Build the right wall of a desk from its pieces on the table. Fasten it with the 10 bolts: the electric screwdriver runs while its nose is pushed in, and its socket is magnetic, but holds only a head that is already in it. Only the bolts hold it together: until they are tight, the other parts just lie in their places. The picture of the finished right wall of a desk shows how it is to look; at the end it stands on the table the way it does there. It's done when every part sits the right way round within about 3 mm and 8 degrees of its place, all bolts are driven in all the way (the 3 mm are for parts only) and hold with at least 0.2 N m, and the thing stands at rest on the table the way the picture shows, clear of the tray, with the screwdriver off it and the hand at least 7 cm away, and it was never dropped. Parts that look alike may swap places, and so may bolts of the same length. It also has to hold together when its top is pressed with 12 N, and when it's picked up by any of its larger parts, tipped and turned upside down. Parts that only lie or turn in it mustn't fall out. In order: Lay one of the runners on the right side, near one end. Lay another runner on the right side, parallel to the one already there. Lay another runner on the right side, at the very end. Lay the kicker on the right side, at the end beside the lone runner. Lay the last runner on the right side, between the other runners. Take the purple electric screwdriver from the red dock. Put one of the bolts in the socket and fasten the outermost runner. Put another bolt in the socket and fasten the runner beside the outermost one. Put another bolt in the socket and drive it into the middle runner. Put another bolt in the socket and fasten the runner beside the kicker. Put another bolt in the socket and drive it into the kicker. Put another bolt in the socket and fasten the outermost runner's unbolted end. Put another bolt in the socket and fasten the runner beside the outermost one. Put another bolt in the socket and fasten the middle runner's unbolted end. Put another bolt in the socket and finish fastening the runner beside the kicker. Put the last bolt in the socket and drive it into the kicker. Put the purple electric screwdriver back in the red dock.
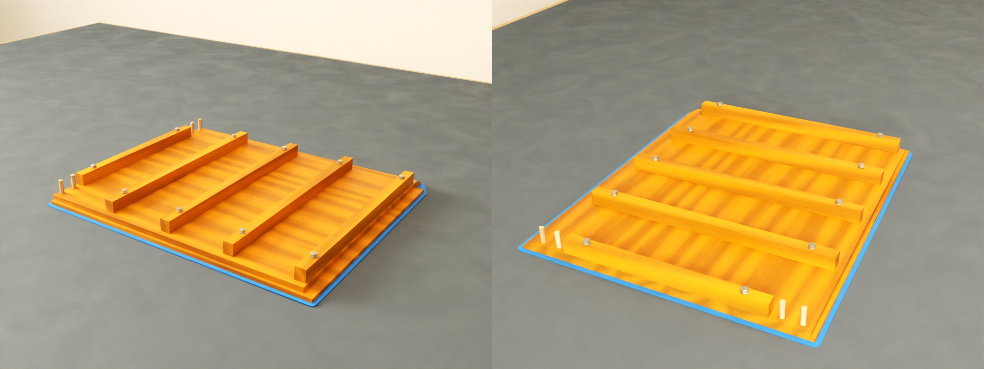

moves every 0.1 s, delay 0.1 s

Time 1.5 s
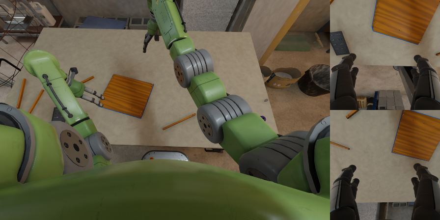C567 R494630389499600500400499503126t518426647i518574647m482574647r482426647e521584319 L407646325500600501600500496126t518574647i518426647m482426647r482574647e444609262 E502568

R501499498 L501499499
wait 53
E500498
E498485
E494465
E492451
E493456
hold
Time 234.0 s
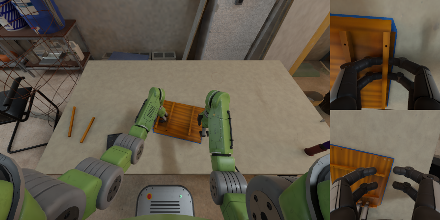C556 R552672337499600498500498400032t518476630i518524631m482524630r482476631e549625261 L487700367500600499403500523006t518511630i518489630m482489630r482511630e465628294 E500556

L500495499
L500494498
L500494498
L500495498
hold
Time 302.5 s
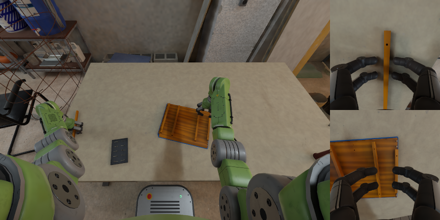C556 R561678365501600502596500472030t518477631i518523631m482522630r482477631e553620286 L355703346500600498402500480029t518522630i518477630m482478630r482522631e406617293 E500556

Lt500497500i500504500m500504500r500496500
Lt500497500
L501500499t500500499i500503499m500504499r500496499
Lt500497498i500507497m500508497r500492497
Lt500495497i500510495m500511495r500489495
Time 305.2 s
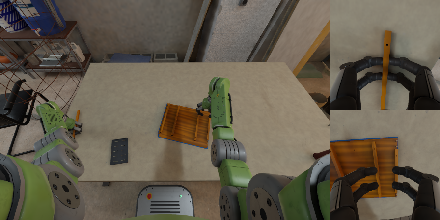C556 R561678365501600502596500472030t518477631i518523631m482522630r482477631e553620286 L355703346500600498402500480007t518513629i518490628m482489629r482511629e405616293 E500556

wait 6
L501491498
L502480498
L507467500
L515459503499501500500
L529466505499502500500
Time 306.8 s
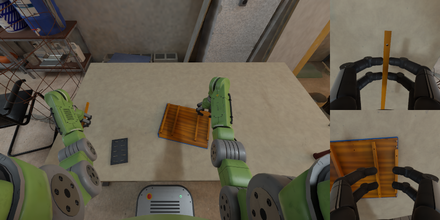C556 R561678365501600502596500472030t518477631i518523631m482522630r482477631e553620286 L378686351500600498401499486007t518513629i518490628m482489629r482511629e421626287 E500556

L547493509500505499500
L548493510500504499500
L548492512500504500500
L549493512500504500500
L549494511500504499500
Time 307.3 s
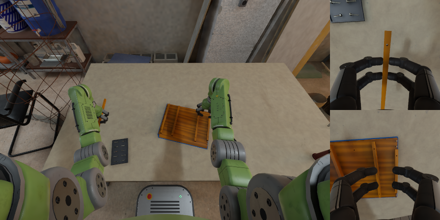C556 R561679365501600502596500472030t518477631i518523631m482522630r482477631e553621286 L403684356499600498400499494007t518513629i518490628m482489629r482511629e432630286 E500556

L549494510500505499500
L548493510500505499500
L548493509500505499500
L548494509500504499500
L547493509500504499500
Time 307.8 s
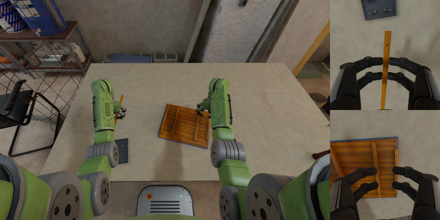C556 R561679365501600502596500472030t518477631i518523631m482522630r482477631e553621286 L425681362500600498400500502007t518513629i518490628m482489629r482511629e441630287 E500556

L544493509500504500500
L538495508500504500500
L525497505
L510498501
hold
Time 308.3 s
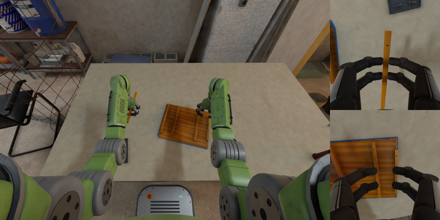C556 R561679365501600502596500472030t518477631i518523631m482522630r482477631e553621286 L446678366499600497400499508007t518513629i518490628m482489629r482511629e448629291 E500556

hold
hold
hold
hold
B500498499
B497491496
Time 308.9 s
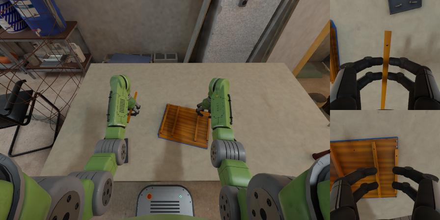C556 R561679365501600502596500472030t518477631i518523631m482522630r482477631e553621286 L446678366500600497400500508007t518513629i518490628m482489629r482511629e449629291 E500556

B492479492
B487467488
B484456484
B481448480
B478442477
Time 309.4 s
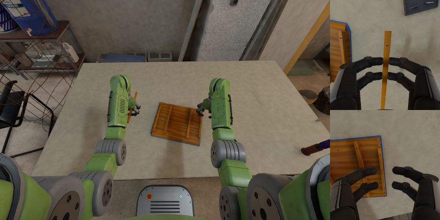C556 R563679364501600502596499472030t518477631i518523631m482522630r482477631e555621285 L448679366500600497400500508007t518513629i518490628m482489629r482511629e451629290 E500556

B476440476
B476439476
B478441477
B479445479
B482452481
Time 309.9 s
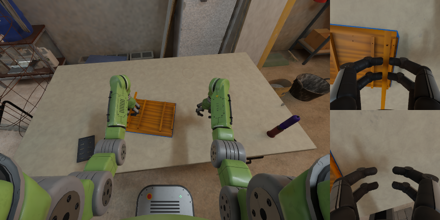C556 R561679365501600502596500472030t518477631i518523631m482522630r482477631e553621286 L446678366499600497400500508007t518513629i518490628m482489629r482511629e448629291 E500556

B485461484
B489471489
B493483494
hold
hold
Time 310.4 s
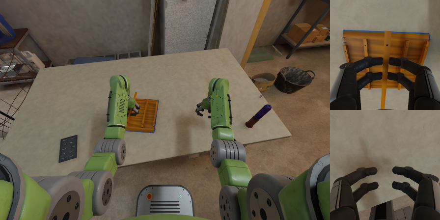C556 R560679365500600502596500472030t518477631i518523631m482522630r482477631e551621287 L445678366499600497400499508007t518513629i518490628m482489629r482511629e446629291 E500556

hold
hold
hold
hold
hold
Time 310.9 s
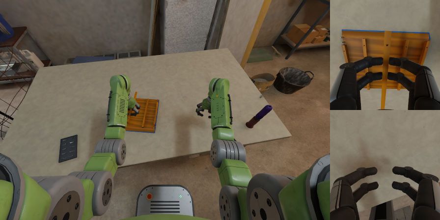C556 R562679365501600502596499472030t518477631i518523631m482522630r482477631e554621285 L446679366500600497400500508007t518513629i518490628m482489629r482511629e449629290 E500556

hold
hold
hold
hold
hold
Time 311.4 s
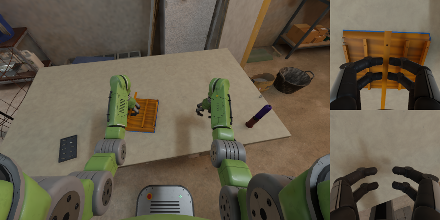C556 R561679365501600502596500472030t518477631i518523631m482522630r482477631e553621286 L446679366500600497400500508007t518513629i518490628m482489629r482511629e449629291 E500556

Li500506497
L500503499
L501515500
L503526503
L508532507501501500500
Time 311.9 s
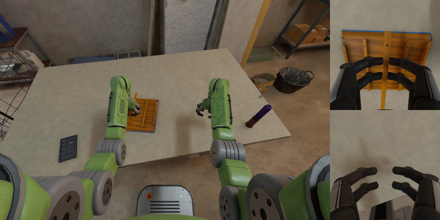C556 R561679365501600502596500472030t518477631i518523631m482522630r482477631e553621286 L446681366500600497400500508006t518513629i518490628m482489629r482511629e448629291 E500556

L512532510
L514526510m500507497
L512517509
L507507505
L502501501
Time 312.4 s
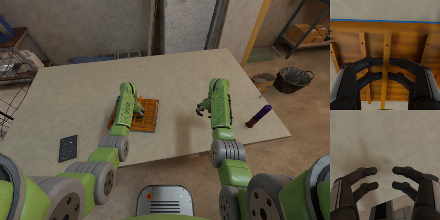C556 R561679365501600502596500472030t518477631i518523631m482522630r482477631e553621286 L451696371499600497400500509006t518513629i518490628m482489629r482511629e451629295 E500556

L500499499501500499500
Lr500493496
hold
hold
hold
hold
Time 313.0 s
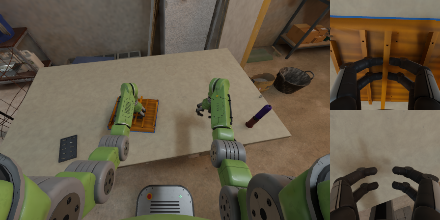C556 R561679365501600502596500472030t518477631i518523631m482522630r482477631e553621286 L452696372500600498400500509006t518513629i518490628m482489629r482511629e451629295 E500556

hold
Li500505497
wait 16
L498500499
L496501499
L495502499501499500500
L494503499
L493503498
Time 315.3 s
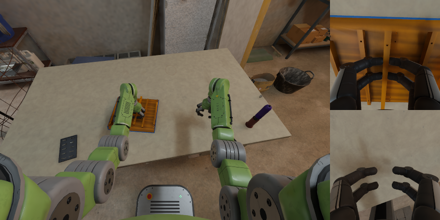C556 R561679365501600502596500472030t518477631i518523631m482522630r482477631e553621286 L451697372500600498400500509006t518513629i518490628m482489629r482511629e450629295 E500556

L493503498500499500500
L494503498
L495502499
L495502499501499500500
L495502499
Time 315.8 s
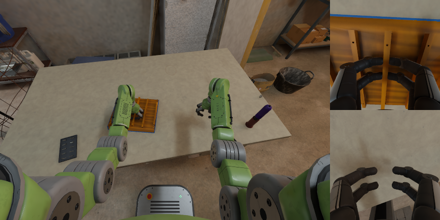C556 R561679365501600502596500472030t518477631i518523631m482522630r482477631e553621286 L448699371500600499400500507006t518513629i518490628m482489629r482511629e449629294 E500556

L496503499
L496503499
L497504499
L498504499
L499504499
